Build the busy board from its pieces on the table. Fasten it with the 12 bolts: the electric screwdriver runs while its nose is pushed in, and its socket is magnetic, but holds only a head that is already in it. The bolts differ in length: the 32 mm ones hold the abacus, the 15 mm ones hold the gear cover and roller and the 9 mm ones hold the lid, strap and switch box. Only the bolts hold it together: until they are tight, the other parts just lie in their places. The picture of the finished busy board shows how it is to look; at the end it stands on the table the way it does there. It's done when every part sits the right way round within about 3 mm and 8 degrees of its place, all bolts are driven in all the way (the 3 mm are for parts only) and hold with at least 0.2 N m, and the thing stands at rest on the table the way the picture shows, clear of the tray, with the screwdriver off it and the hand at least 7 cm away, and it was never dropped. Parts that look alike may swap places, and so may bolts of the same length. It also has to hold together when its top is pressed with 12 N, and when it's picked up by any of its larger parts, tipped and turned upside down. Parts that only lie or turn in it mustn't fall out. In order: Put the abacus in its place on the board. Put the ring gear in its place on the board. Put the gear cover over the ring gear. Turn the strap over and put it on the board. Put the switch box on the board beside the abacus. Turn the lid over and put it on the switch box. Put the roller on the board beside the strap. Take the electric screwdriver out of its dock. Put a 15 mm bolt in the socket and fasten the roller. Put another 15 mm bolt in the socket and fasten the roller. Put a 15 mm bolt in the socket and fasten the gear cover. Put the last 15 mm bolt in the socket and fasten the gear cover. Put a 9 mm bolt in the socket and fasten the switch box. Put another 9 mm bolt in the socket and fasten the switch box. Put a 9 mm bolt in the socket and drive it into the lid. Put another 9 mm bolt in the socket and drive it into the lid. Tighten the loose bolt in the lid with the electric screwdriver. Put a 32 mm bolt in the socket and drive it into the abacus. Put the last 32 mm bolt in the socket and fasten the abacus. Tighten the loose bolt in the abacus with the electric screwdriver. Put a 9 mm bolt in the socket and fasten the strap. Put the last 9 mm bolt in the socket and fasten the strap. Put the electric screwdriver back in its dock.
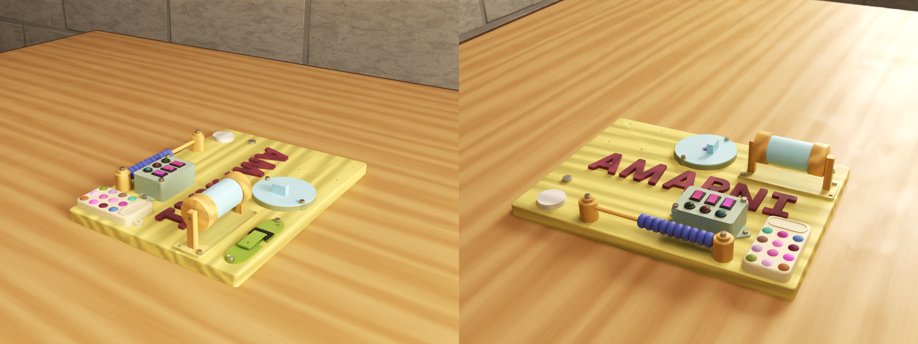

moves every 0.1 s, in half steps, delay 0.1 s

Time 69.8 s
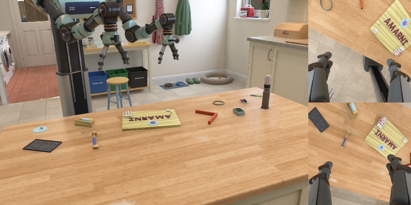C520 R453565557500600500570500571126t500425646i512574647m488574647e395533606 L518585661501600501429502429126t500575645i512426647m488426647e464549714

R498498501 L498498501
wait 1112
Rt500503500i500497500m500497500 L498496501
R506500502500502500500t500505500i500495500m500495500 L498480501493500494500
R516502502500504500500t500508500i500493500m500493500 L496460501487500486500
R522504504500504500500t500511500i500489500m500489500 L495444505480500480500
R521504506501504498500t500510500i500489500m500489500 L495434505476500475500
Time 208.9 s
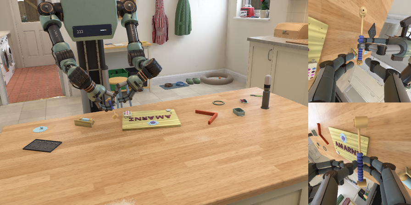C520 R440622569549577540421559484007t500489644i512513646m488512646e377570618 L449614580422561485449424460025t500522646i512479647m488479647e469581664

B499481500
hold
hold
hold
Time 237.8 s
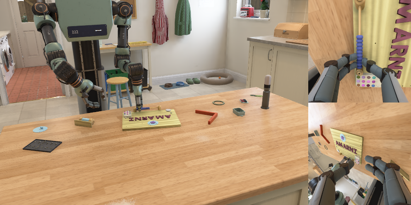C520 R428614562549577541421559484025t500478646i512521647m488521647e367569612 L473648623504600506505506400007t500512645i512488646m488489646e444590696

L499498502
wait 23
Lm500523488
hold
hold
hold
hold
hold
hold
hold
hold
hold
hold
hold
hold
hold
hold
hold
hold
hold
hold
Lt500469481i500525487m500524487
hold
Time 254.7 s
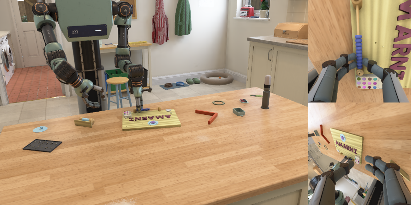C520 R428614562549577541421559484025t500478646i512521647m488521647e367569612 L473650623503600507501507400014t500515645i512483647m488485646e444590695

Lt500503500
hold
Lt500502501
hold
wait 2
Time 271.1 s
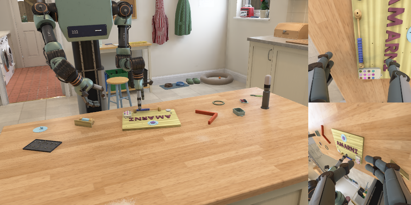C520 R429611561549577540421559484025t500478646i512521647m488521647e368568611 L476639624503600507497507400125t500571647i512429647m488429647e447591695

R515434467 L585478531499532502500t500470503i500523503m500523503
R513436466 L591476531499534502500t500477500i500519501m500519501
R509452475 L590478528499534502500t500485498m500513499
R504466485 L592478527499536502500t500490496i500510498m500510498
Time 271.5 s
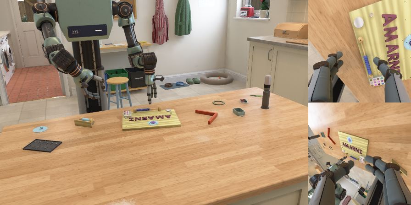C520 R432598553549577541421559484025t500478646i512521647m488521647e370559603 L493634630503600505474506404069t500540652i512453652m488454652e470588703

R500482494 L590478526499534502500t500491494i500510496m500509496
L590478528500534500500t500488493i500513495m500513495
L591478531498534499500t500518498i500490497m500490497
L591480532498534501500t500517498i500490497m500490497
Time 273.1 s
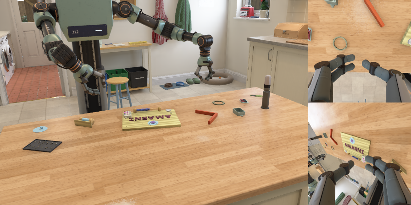C520 R433594551549577540421559484025t500478646i512521647m488521647e371555600 L575616656501600500403502474012t500513634i512484636m488484636e522547713

L559484520501524498500t500496490i500500498m500500498
L535488516501518498500t500497497i500502500m500502500
L516492509t500511509i500491507m500491507
Lt500511508
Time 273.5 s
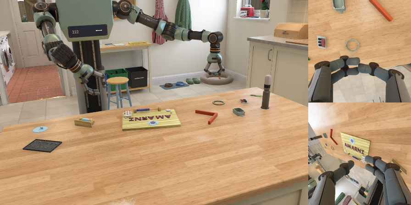C520 R433594551549577540421559484025t500478646i512521647m488521647e371555600 L589613660501600500400501493000t500505619i512492624m488492624e523546703

Lt500512508
hold
hold
Li500499500m500499500
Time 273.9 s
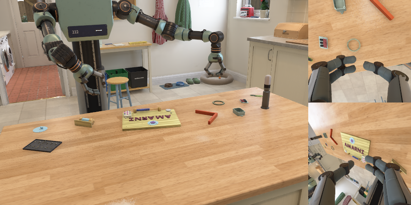C520 R433594551549577541421559484025t500478646i512521647m488521647e371555600 L590613660501600500400501493015t500517629i512484631m488484631e523546702

hold
hold
R497500503 L497500503
R497510503e501508498 L497508503e499514496
R498524501e501522496 L496522501e499528496
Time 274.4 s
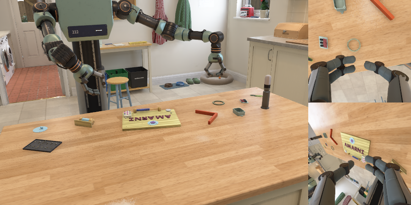C520 R433594551549577540421559484025t500478646i512521647m488521647e371555600 L590614660501600500400501493017t500518629i512484631m488484631e523546702

R498538501e501536496 L496536501e501542496
R498546501e501546496 L498546501e499552496
R498556501e501556498 L498554501e501560496
R498560501e501562496 L498558501e501566496
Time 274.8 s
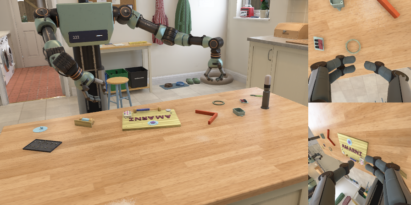C520 R433604551549577540421559484025t500478646i512521647m488521647e371563601 L590623660501600500400501493017t500518629i512484631m488484631e523554702

R496562501e502568494 L497560503e502574499
R496564501e502576492 L496562501e504580501
R498560499e505578491 L496560501e506584502
R498556499e505580489 L498556501e507584504
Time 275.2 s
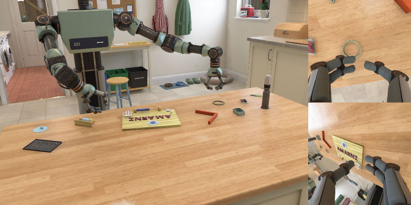C520 R432618551550577540421559484025t500478646i512521647m488521647e370574601 L590637660502600500400502493017t500518629i512484631m488484631e522566702

R498548499e505578489 L499546502e509580505
R498536499e507570488 L500534500e509570506
R498524499e507556488 L499520502e511558507
Re507538488 L499506502e509540506
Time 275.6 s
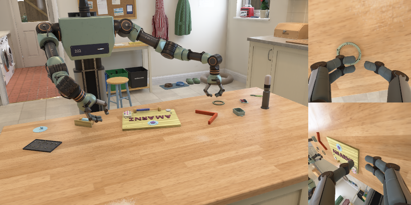C520 R432628551550577540421559484025t500478646i512521647m488521647e370585602 L590648660502600500400502493017t500518629i512484631m488484631e522576701

R500498500e505522491 Le506526502
hold
hold
hold
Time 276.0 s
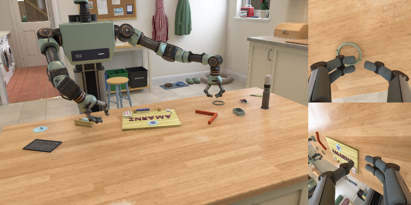C520 R433628551549577540421559484025t500478646i512521647m488521647e371590600 L590648660501600500400501493017t500518629i512484631m488484631e523581703

hold
L496498501
hold
hold
hold
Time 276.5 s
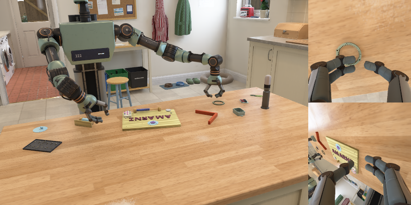C520 R433629551549577540421559484025t500478646i512521647m488521647e371590600 L590648660501600500400501493017t500518629i512484631m488484631e523581703

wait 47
L498500501
L498512501500502500500
L498524501
L496532501501502498500
L496534501
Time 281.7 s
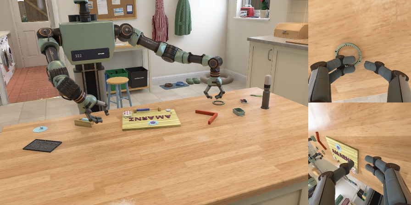C520 R433629551549577540421559484025t500478646i512521647m488521647e371590600 L590651660501600500400501494017t500518629i512484631m488484631e523582701

L497528503501502498500
L498518501
hold
L498498501
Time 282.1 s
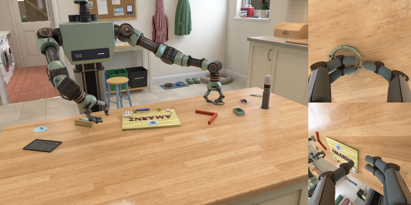C520 R433629551549577540421559484025t500478646i512521647m488521647e371590600 L590658660502600500400502495017t500518629i512484631m488484631e521585698

hold
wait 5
L496500501
L496502501
L496502501
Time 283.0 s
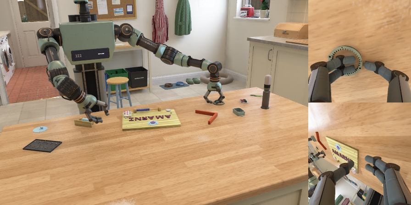C520 R433629551549577541421559484025t500478646i512521647m488521647e371590600 L590658660502600500400502495017t500518629i512484631m488484631e521585698

L498502501
L498504501
L498496501
hold
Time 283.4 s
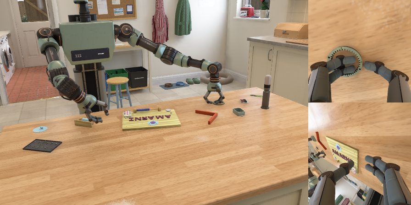C520 R433629551549577540421559484025t500478646i512521647m488521647e371590600 L590659660502600500400502495017t500518629i512484630m488484630e521585697

hold
hold
hold
hold
hold
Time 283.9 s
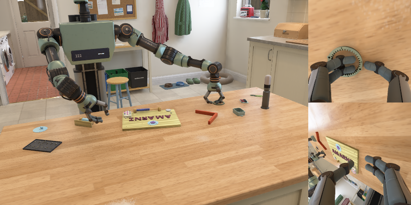C520 R433629551549577540421559484025t500478646i512521647m488521647e371590600 L590659660502600500400502495017t500518629i512484631m488484630e521585698

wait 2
L496496501
L496494501t500495500i500504500m500504500
Li500505500m500505500
Lt500495500i500505500m500505500
Lt500496500i500505500m500505500
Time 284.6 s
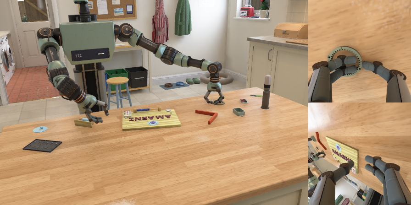C520 R433629551549577541421559484025t500478646i512521647m488521647e371590600 L590659660502600500400502495010t500514629i512487631m488487631e521585698

Li500505500m500505500
Lt500497500i500505500m500505500
Lt500500499i500501499m500501499
Lt500497497i500503497m500503497
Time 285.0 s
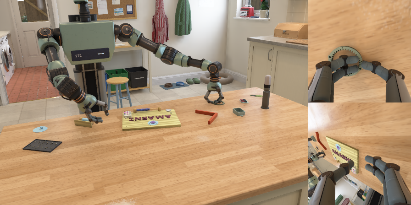C520 R433629551549577540421559484025t500478646i512521647m488521647e371590600 L590658660502600500400502495005t500512630i512490632m488491631e521585698

Lt500494495i500505496m500505496
Lt500493495i500506496
Lt500492495i500507496m500506497
Lt500492496
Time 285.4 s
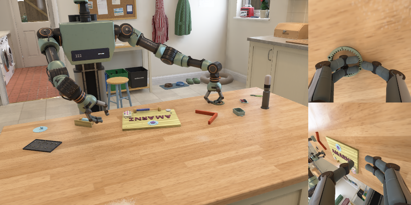C520 R433629551549577541421559484025t500478646i512521647m488521647e371590600 L590659660502600500400502495005t500513629i512490631m488491630e521585698

hold
hold
hold
hold
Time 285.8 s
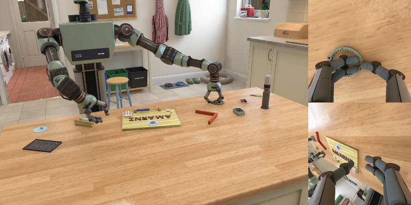C520 R433629551549577540421559484025t500478646i512521647m488521647e371590600 L590658660502600500400502495005t500512630i512490631m488491630e521585698

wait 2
L498496501
L497486503
L497476503
L498470501
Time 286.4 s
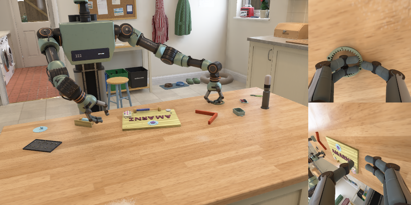C520 R433629551549577541421559484025t500478646i512521647m488521647e371590600 L590658660502600500400502495005t500512630i512490631m488491630e521585699

L496472501
L496482501
hold
hold
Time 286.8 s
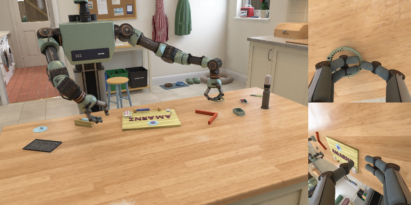C520 R433629551549577541421559484025t500478646i512521647m488521647e371590600 L590653660502600500400502496005t500512630i512490631m488491630e522583701

hold
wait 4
R498492501 L497490503
R498476501e501474498 L497476503e499480496
R498460501e501456498 L498460501e500462494
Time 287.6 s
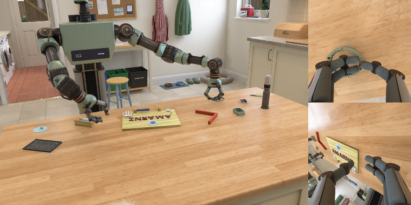C520 R433628551549577541421559484025t500478646i512521647m488521647e371590600 L590652660502600501400502495005t500512630i512490631m488491630e522583701

R497454503e501448498 L496452501e498454491
R495462503e501456498 L495460503e498462493
R498474501 L496472501
hold
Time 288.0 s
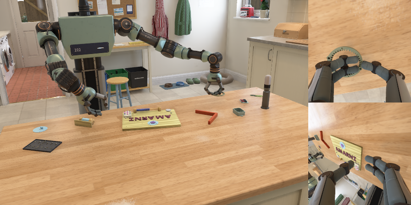C520 R433619551549577540421559484025t500478646i512521647m488521647e371581600 L590643660502600500400502495005t500512630i512490631m488491630e522574701

L498496501
hold
hold
hold
hold
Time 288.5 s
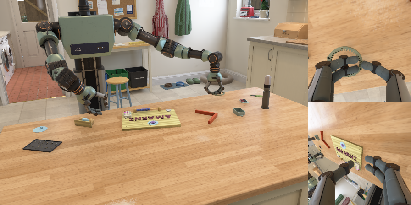C520 R433619551549577540421559484025t500478646i512521647m488521647e371581600 L590643660502600500400502495005t500512630i512490631m488491630e522574701

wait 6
L496496501
L484496491500494500500
L470496480500488500500
L452498462500480500500
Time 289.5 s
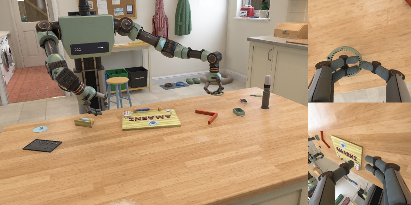C520 R433619551549577540421559484025t500478646i512521647m488521647e371581600 L588643659502600501400502492005t500512630i512490631m488491630e522574702

L437498450500474500500i500507497
L429498442500468500500
L427498439500468500500
L424498436500466500500i500507496
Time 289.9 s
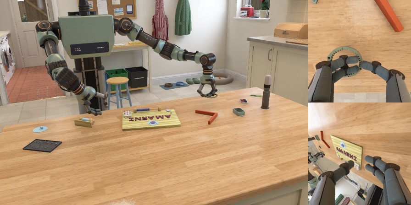C520 R433619551549577541421559484025t500478646i512521647m488521647e371581600 L574643647502600501404502472005t500512630i512490631m488491630e520578704

L425498439500466500500t500492495
L427496441498468499500
L427496441498466499500
L429496442500466500500
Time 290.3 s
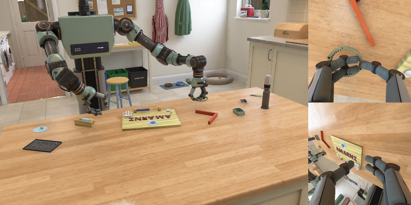C520 R433619551549577540421559484025t500478646i512521647m488521647e371581600 L558643633503600502414503449005t500512630i512490631m488491630e515586699

L429498440499468502500
L429498442499468502500
L429496442500468500500
L429496442500468500500
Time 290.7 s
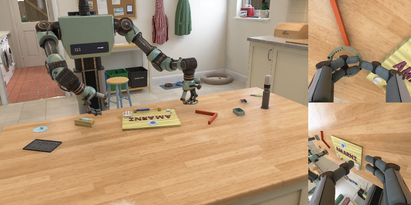C520 R433619551549577540421559484025t500478646i512521647m488521647e371581600 L543643620501600502429502429005t500512630i512490631m488491630e507593690

L427496439500466500500
L427496439500466500500
L429498440501468498500
L429498440501468498500
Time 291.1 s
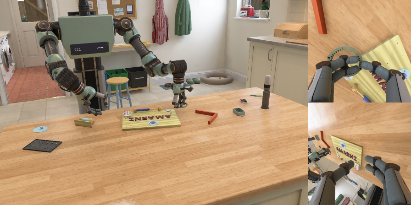C520 R433619551549577540421559484025t500478646i512521647m488521647e371581600 L528643606501600502450503414005t500512630i512490631m488491630e496599677

L425498439500466500500
L425496441500468500500
L427496441500468500500
L425496439498466499500
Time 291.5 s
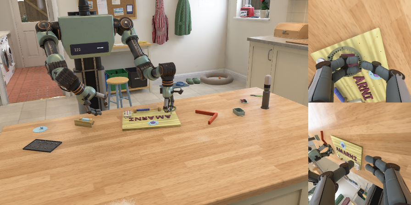C520 R433619551549577540421559484025t500478646i512521647m488521647e371581600 L512643592501600503473503404005t500512630i512490631m488491630e483601665

L425498439498468499500
L427498441500470500500
L437500448500472500500
L457512466500480500500
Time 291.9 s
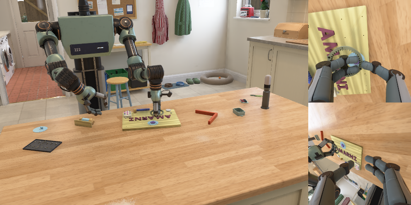C520 R433619551549577541421559484025t500478646i512521647m488521647e371581600 L496643579500600503496503400005t500512630i512490631m488491630e471599653

L481524487
L496518501498498499500
hold
L499498502
